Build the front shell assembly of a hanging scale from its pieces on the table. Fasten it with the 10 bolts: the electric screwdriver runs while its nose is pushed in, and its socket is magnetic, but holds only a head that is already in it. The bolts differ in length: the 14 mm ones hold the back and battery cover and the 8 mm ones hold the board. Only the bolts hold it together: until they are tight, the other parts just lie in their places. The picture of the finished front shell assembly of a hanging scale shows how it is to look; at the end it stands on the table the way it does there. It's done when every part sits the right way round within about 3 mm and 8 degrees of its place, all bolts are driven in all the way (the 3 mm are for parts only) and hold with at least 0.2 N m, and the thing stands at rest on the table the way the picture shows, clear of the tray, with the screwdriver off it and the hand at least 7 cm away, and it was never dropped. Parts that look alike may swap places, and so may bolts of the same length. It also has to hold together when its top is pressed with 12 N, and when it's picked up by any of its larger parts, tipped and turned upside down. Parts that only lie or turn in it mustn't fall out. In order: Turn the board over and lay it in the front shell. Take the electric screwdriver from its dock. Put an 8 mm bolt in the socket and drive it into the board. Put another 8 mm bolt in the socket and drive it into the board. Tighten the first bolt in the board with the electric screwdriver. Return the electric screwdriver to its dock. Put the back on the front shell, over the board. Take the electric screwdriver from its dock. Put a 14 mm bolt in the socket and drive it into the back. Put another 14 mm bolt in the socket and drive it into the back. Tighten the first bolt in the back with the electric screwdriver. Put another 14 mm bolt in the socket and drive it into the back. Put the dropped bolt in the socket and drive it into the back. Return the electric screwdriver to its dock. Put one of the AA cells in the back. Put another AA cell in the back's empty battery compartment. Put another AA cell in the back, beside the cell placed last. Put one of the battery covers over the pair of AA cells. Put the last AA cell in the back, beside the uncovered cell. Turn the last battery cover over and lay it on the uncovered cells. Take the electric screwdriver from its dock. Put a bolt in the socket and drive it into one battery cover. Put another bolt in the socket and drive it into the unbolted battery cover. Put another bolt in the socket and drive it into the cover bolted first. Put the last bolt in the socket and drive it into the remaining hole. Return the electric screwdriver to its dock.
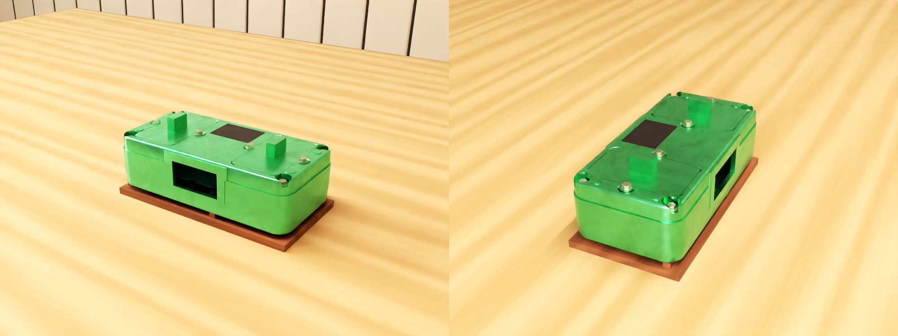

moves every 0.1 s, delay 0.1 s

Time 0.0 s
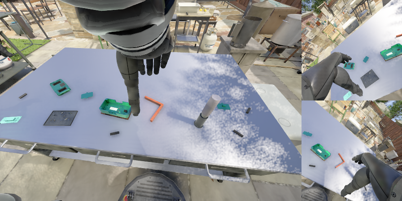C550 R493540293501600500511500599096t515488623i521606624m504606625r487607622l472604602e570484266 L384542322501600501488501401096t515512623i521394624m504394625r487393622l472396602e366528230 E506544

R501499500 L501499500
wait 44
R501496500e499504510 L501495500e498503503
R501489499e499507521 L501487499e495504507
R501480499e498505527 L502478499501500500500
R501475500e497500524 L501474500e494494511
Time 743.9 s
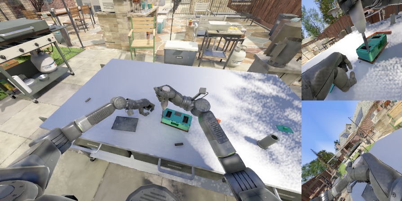C545 R502585344404494473474483595000t537564603i520535572m505533572r491528569l479527569e576617263 L498641362543590497424534445001t518465606i519441608m506457574r490460566l478461559e405603295 E514542

hold
hold
Ri501509479
hold
hold
hold
hold
Rt497511493
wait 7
Ri502509479
hold
Rm500509483
Rr498512482
R501500500
R502502501
R502502501
R501501500
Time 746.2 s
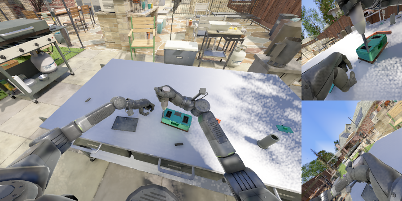C545 R502586344404494473475483595000t536564603i520535572m506533572r491528569l479527569e576618263 L498641362543590497424534445001t518465606i519441608m506457574r490460566l478461559e405603295 E514542

R501501499
hold
R501500499
R500501499m500510484
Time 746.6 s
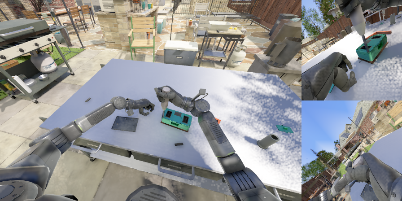C545 R502587344404494473474483595000t536564603i520535572m506533572r491528569l479527569e576618263 L498641362543590497424534445001t518465606i519441608m506457574r490460566l478461559e405603295 E514542

R501498499
R501498499
hold
hold
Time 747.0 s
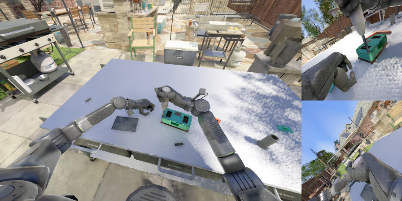C545 R502587345404495473474483595000t536564603i520535572m506533572r491528569l479527569e576618263 L498641362543590497424534445001t518465606i519441608m506457574r490460566l478461559e405603295 E514542

hold
Ri501509479
hold
hold
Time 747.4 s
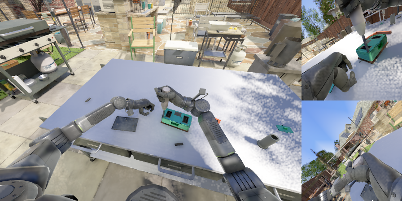C545 R502587344404495473474483595000t536564603i519535572m506533572r491528569l479527569e576618263 L498641362543590497424534445001t518465606i519441608m506457574r490460566l478461559e405603295 E514542

hold
Rr499512482
hold
hold
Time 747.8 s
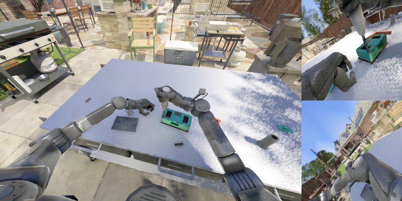C545 R502587344404495473474483595000t536564603i519535572m506533572r491528569l479527569e576618263 L498641362543590497424534445001t518465606i519441608m506457574r490460566l478461559e405603295 E514542

hold
Rl498513477
hold
hold
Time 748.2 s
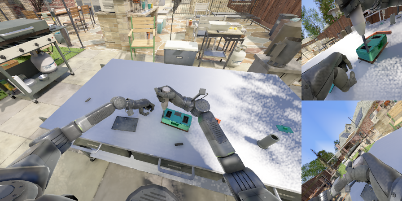C545 R502587344404495473474483595000t536564603i519535572m506533572r491528569l479527568e576618263 L498641362543590497424534445001t518465606i519441608m506457574r490460566l478461559e405603295 E514542

hold
hold
Ri502509479
Rl499513477
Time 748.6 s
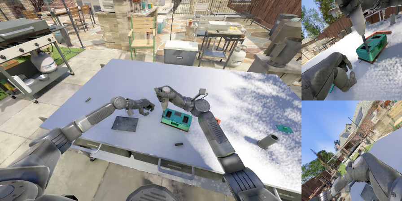C545 R502587344404494473474483595000t536564603i519535572m506533572r491528569l479527568e576618263 L498641362543590497424534445001t518465606i519441608m506457574r490460566l478461559e405603295 E514542

hold
hold
hold
hold
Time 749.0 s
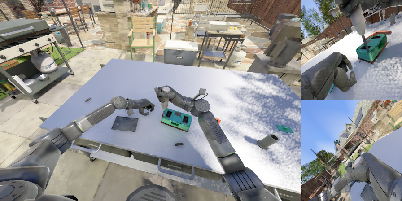C545 R502587344404494473474483595000t536564603i520535572m506533572r491528569l479527568e576618263 L498641362543590497424534445001t518465606i519441608m506457574r490460566l478461559e405603295 E514542

hold
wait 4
R500499498r498512482
Rm499510484
R499500498
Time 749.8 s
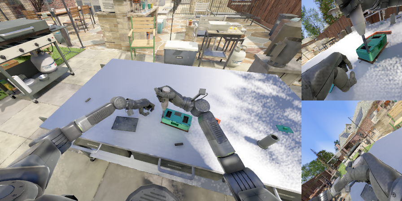C545 R502587344404494473474483595000t536564603i520535572m506533572r491528569l479527568e576618263 L498641362543590497424534445001t518465606i519441608m506457574r490460566l478461559e405603295 E514542

hold
hold
R500499498i501509479
Rt498510493
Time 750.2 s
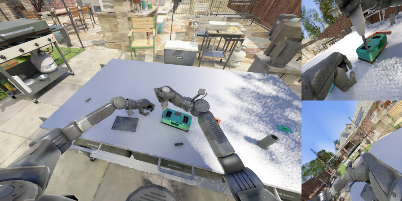C545 R502587344404495473474483595000t536564603i520535572m505533572r491528569l479527568e576618263 L498641362543590497424534445001t518465606i519441608m506457574r490460566l478461559e405603295 E514542

R501499498
R502498498
Rm500510484
R502498499
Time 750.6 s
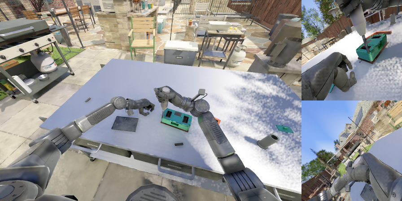C545 R502588344404495473474483595000t537564602i519535572m505533572r491528569l479527568e576618263 L498641362543590497424534445001t518465606i519441608m506457574r490460566l478461559e405603295 E514542

Rt497510494
R501498500r499512482
R500499499l498513478
hold
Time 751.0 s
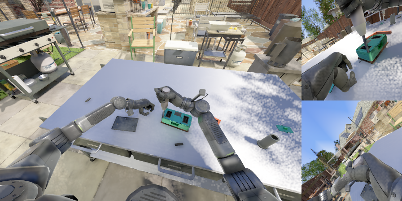C545 R502588344404494473474483595000t537564602i519535572m505533572r491528569l479527568e576618262 L498641362543590497424534445001t518465606i519441608m506457574r490460566l478461559e405603295 E514542

R500499498
hold
Ri502509479
hold
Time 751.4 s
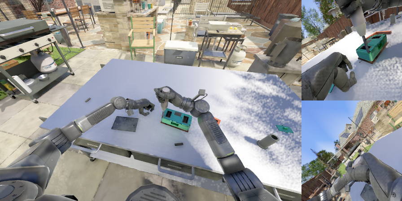C545 R502588344404495473474483595000t536564602i519535572m505533572r491528569l479527568e575618263 L498641362543590497424534445001t518465606i519441608m506457574r490460566l478461559e405603295 E514542

Rl499513478
Rt497510494
Re477509497
R501499499
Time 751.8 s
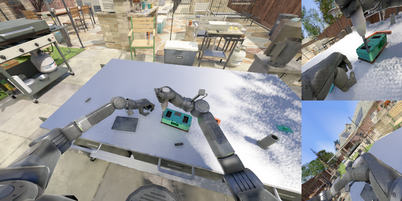C545 R502588344404495473474483595000t537564602i520535572m505533572r491528569l479527569e576618263 L498641362543590497424534445001t518465606i519441608m506457574r490460566l478461559e405603295 E514542

R500501499500500500500
R500504499
R501504499500500501500
hold
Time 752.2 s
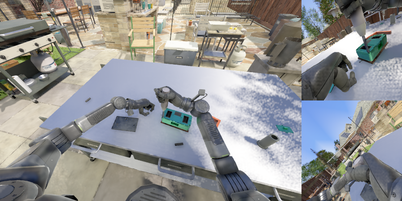C545 R502588344404495473474482595000t536564603i520535572m505533572r491528569l479527569e570620262 L498640362543590497424534445001t518465606i519441608m506457574r490460566l478461559e405603295 E514542

R501503499
Rr498512482
R501504499
R501503499499500502500i501509479
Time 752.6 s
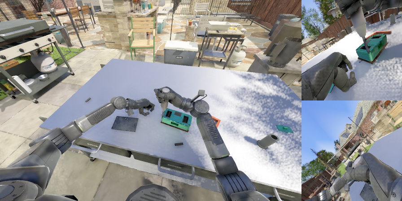C545 R502589344404495473474482595000t536564603i520535572m505533572r491528569l479527569e569620262 L498641362543590497424534445001t518465606i519441608m506457574r490460566l478461559e405603295 E514542

R501503499
R501503499
hold
hold
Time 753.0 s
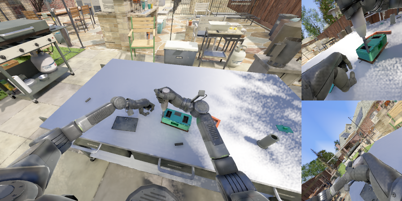C545 R502589344404495473474482595000t536564603i519535572m505533572r491528569l479527569e569621262 L498641362543590497424534445001t518465606i519441608m506457574r490460566l478461559e405603295 E514542

R500503499
hold
hold
R501503499
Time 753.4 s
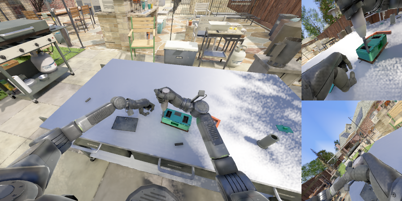C545 R502589344404495473474482595000t536564603i519535572m505533572r491528569l479527568e569621262 L498640362543590497424534445001t518465606i519441608m506457574r490460566l478461559e405603295 E514542

hold
hold
hold
hold
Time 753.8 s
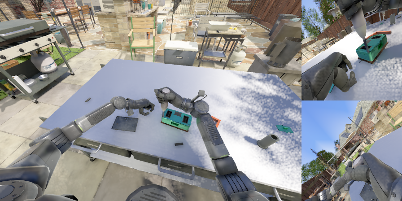C545 R502589344404495473474482595000t536564603i519535572m505533572r491528569l479527569e569621262 L498640362543590497424534445001t518465606i519441608m506457574r490460566l478461559e405603295 E514542

R500503499e482506496
hold
R500503499t498510494r499512482
hold
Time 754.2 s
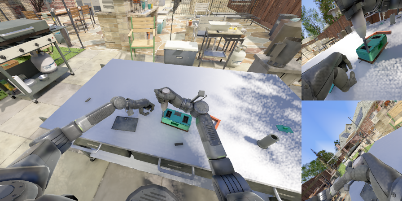C545 R502589344404494473474482595000t536564603i519535572m505533572r491528569l479527568e565622261 L498640362543590497424534445001t518465606i519441608m506457574r490460566l478461559e405603295 E514542

R501503499
hold
Rl499513477
R500504499
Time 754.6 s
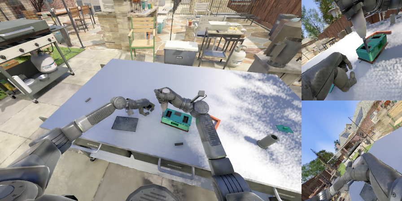C545 R502589344404495473474482595000t537564603i519535572m505533572r492528569l479527569e565622261 L498640362543590497424534445001t518465606i519441608m506457574r490460566l478461559e405603295 E514542

hold
hold
Ri502509479r498512482l498513477
R501503499t497510494
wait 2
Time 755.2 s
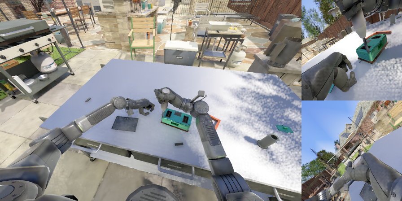C545 R502590344404495473474482595000t537564603i520535572m505533572r491528569l479527568e565622261 L498640362543590497424534445001t518465606i519441608m506457574r490460566l478461559e405603295 E514542

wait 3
Ri501509479
hold
Re489504496
hold
hold
R500502499500500501500e501500498
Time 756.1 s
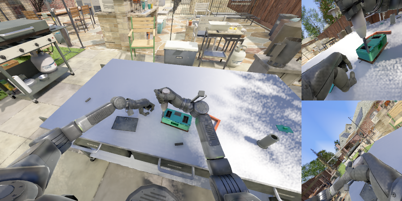C545 R502590344404495473474482595000t537564603i520535572m505533572r491528569l479527568e563622261 L498640362543590497424534445001t518465606i519441608m506457574r490460566l478461559e405603295 E514542

R500500499500500500500e505499500
R499499499500500499500e508498500
R497500498501500498500e510498501
R492502495503500494500e514496501
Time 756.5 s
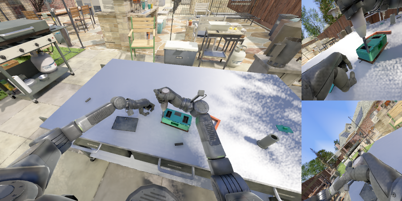C545 R502589344404496473474482595000t537564603i520535572m505533572r491528569l479527568e565622262 L498641362543590497424534445001t518465606i519441608m506457574r490460566l478461559e405603295 E514542

R487504493504500491500e518495502
R484506491505500489500e520492504
R482508491505500488500e520491505
R482509491505500487500
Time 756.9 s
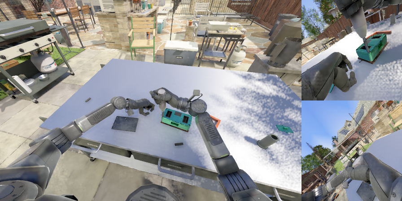C545 R496591342404508473472481594000t537564603i520535572m505533572r491528569l479527568e572619263 L498641362543590497424534445001t518465606i519441608m506457574r490460566l478461559e405603295 E514542

R483510491505500488500
R488508493504500490500
R493506495503500493500
R498503498
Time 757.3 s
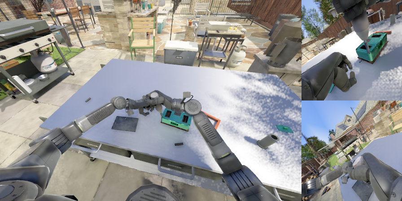C545 R489595339406524474469480593000t537564603i520535572m505533572r491528569l479527569e575617264 L498641362543590497424534445001t518465606i519441608m506457574r490460566l478461559e405603295 E514542

R501502499501500497500t497510493
hold
hold
hold
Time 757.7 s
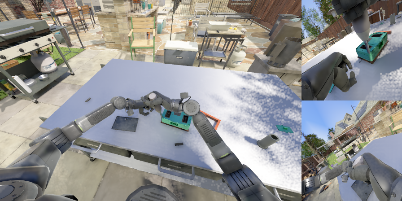C545 R488596338407526474468480593000t537564602i520535572m505533572r491528569l479527569e575617265 L498641362543590497424534445001t518465606i519441608m506457574r490460566l478461559e405603295 E514542

hold
Rl499513477
Rt497510495
R502500500r499512482
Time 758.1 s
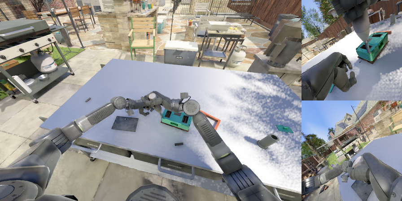C545 R488596338407526474468480593000t537564602i520535572m505533572r491528569l479527569e575617265 L498640362543590497424534445001t518465606i519441608m506457574r490460566l478461559e405603295 E514542

hold
R502499500
hold
R502498501
hold
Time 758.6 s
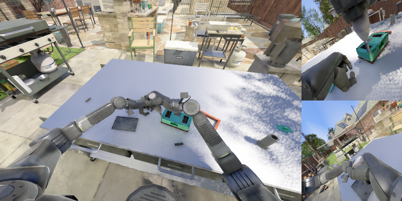C545 R488596338407526474468480593000t537564603i520535572m505533572r492528569l479527569e575617265 L498641362543590497424534445001t518465606i519441608m506457574r490460566l478461559e405603295 E514542

R502498500
R502498500
R501498500t497511493
R501498500r498512482
R501497499
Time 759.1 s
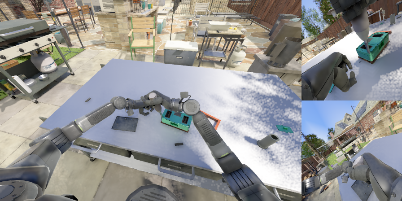C545 R488595339407526474469480593000t537564603i520535572m505533572r492528569l479527569e575617265 L498641362543590497424534445001t518465606i519441608m506457574r490460566l478461559e405603295 E514542

hold
R501496499
R500496499
R500495499t497511492l498513478
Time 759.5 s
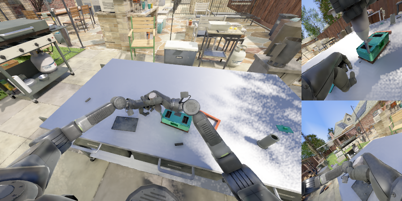C545 R488595339407526474469481593000t537564603i519535572m505533572r491528569l479527569e575617265 L498641362543590497424534445001t518465606i519441608m506457574r490460566l478461559e405603295 E514542

hold
R500495498
hold
hold
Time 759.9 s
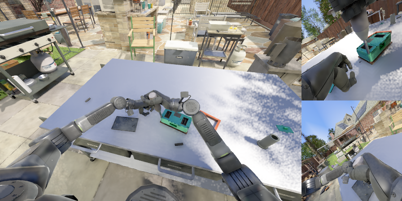C545 R488595338407524474469480593000t536564602i519535572m505533572r491528569l479527569e575617264 L498641361543590497424534445001t518465606i519441608m506457574r490460566l478461559e405602295 E514542

hold
R501497499t497510494
Ri502509479l499513477
hold
